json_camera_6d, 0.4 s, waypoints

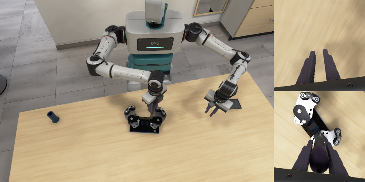R 88 90 991, 1 55 84, 74 -57 36, 35. L 427 128 1061, 1 55 84, -73 -57 38, 20. Base. Camera 1114, -1 -54 -84
{"right": {"position": [0.088, 0.090, 0.991], "rotation": [-0.676, -0.612, 0.411, 0.737, -0.570, 0.364], "gripper": 0.035}, "left": {"position": [0.427, 0.128, 1.061], "rotation": [-0.679, 0.618, -0.397, -0.734, -0.565, 0.376], "gripper": 0.020}, "base": [0.000, 0.000, 0.000]}

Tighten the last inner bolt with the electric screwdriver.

{"right": {"position": [0.087, 0.093, 0.994], "rotation": [-0.675, -0.615, 0.406, 0.737, -0.569, 0.364], "gripper": 0.024}, "left": {"position": [0.427, 0.128, 1.061], "rotation": [-0.679, 0.618, -0.397, -0.734, -0.565, 0.376], "gripper": 0.020}, "base": [0.000, 0.000, 0.000]}
